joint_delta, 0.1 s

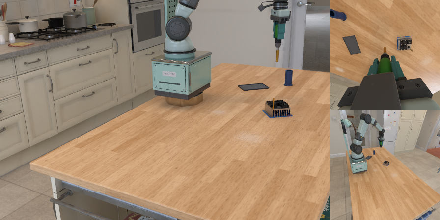R joints -22 23 3 101 -2 56 -17, 425 163 327, 0 -1 -100, 68 -73 1, 35. Camera 955 -1664 642, -51 79 -34, 85 53 -4

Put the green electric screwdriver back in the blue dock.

R454524520447493525531490
